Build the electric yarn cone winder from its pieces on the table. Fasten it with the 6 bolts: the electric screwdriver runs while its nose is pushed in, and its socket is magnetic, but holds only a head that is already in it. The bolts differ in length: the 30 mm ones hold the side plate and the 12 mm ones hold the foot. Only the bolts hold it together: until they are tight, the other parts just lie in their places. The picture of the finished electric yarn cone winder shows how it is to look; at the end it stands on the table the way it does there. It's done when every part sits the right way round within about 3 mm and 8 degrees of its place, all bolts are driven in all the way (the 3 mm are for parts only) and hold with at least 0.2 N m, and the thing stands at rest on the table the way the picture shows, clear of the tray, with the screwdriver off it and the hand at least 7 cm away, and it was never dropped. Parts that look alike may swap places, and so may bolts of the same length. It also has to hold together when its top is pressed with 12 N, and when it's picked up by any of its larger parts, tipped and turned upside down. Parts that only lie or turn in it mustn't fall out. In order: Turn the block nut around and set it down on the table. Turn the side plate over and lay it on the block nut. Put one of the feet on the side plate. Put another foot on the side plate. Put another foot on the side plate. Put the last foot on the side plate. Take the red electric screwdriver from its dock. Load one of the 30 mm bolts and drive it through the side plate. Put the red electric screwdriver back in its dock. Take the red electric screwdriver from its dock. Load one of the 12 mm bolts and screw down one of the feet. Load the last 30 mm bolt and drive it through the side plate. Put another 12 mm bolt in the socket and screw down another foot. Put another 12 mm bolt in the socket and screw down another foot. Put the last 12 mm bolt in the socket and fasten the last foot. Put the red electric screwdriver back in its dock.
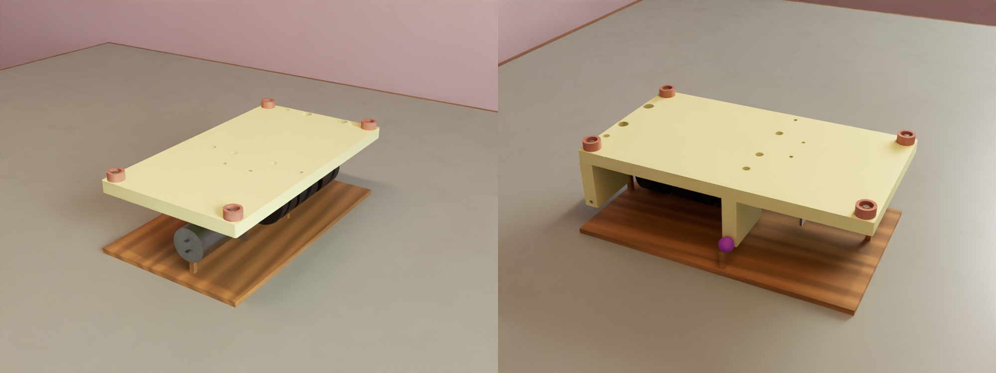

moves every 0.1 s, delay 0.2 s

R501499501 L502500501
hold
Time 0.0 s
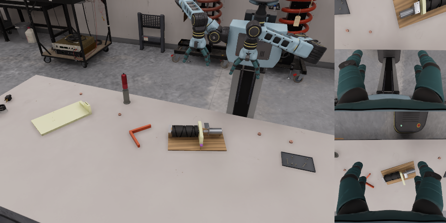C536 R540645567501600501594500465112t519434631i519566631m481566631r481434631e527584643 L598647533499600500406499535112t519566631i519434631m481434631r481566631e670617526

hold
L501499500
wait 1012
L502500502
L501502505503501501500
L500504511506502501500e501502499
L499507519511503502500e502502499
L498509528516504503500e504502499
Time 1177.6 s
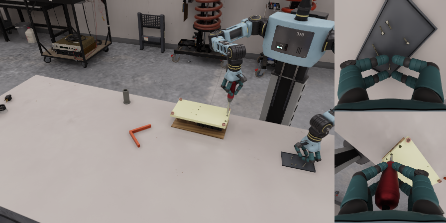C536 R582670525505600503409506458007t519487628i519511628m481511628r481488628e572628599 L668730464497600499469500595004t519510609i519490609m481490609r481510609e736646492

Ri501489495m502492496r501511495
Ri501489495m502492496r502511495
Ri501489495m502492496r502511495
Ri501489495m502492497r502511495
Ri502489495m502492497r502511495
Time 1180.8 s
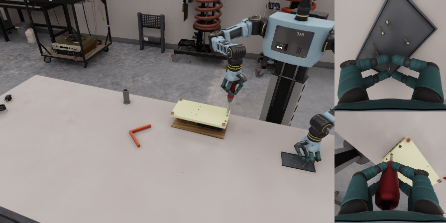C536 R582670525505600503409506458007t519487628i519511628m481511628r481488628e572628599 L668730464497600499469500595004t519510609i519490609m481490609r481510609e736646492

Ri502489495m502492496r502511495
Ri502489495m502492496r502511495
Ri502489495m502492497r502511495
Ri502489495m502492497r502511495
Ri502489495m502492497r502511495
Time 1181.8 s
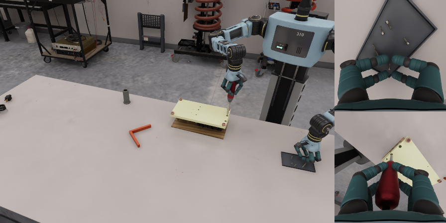C536 R582670525505600503409506458007t519487628i519511628m481511628r481488628e572628599 L668730464497600499469500595004t519510609i519490609m481490609r481510609e736646492

Ri502489495m502492497r502511495
Ri502489495m502492497r502511495
Ri502489495m502492496r502511495
Ri502489495m502492496r502511495
Ri502489495m502492496r502511495
Ri502489495m502492496r502511495
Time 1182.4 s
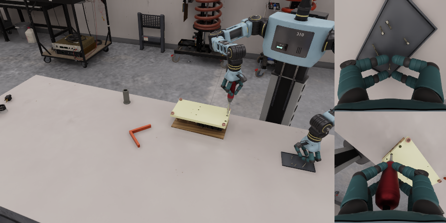C536 R582670525505600503409506458007t519487628i519511628m481511628r481488628e572628599 L668730464497600499469500595004t519510609i519490609m481490609r481510609e736646492

Ri502489495m502492497r502511495
Ri502490495m502492497r502511495
Ri502490495m502492497r502511495
Ri502489495m502492496r502511495
Ri502489495m502492496r502511495
Ri502489495m502492496r502511495
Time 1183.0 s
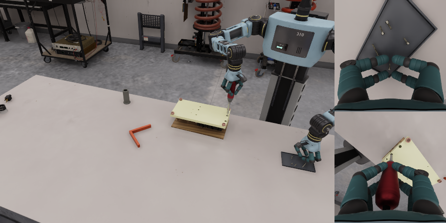C536 R582670525505600503409506458007t519487628i519511628m481511628r481488628e572628599 L668730464497600499469500595004t519510609i519490609m481490609r481510609e736646492

Ri502490495m502492497r502511495
Ri502490495m502492497r502511495
Ri502490495m502492497r502511495
Ri502489495m502492496r502511495
Ri502489495m502492496r502511495
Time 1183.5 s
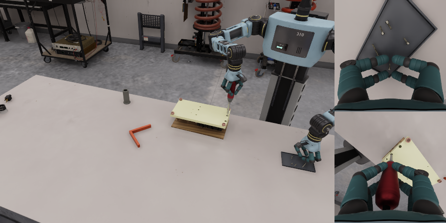C536 R582670525505600503409506458007t519487628i519511628m481511628r481488628e572628599 L668730464497600499469500595004t519510609i519490609m481490609r481510609e736646492

Ri502490495m502492496r502511495
Ri502490495m502492496r502511495
Ri502490495m502492497r502511495
Ri502490495m502492497r502511495
Ri502490495m502492497r502511495
Ri502490495m502492496r502511495
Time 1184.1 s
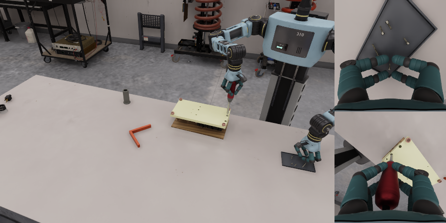C536 R582670525505600503409506458007t519487628i519511628m481511628r481488628e572628599 L668730464497600499469500595004t519510609i519490609m481490609r481510609e736646492

Ri502490495m502492496r502511495
Ri502490495m502492496r502511495
Ri502490496m502492497r502511495
Ri502490496m502492497r502511495
Ri502490495m502492497r502511495
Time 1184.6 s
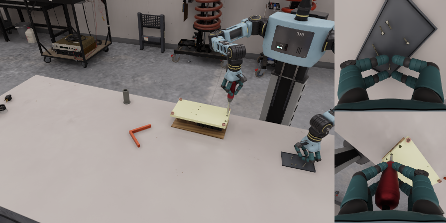C536 R582670525505600503409506458007t519487628i519511628m481511628r481488628e572628599 L668730464497600499469500595004t519510609i519490609m481490609r481510609e736646492

Ri502489495m502492496r502511495
Ri502489495m502492496r502511495
Ri502489495m502492496r502511495
Ri502489495m502492497r502511495
Ri502489495m502492497r502511495
